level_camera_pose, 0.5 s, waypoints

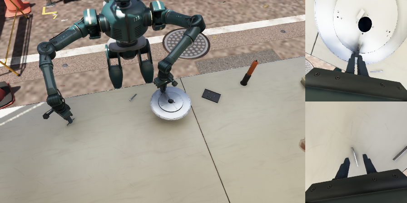R -522 1115 627, 0 100 0, -82 0 58, 40. L 67 1034 797, 0 100 0, -85 0 -53, 9. Base. Camera 1914, 0 83 56, 100 0 0
R370779407500600500418500558040 L517759449500600500415500447009 B500500500

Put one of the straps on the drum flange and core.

L516760449500600500415500448007
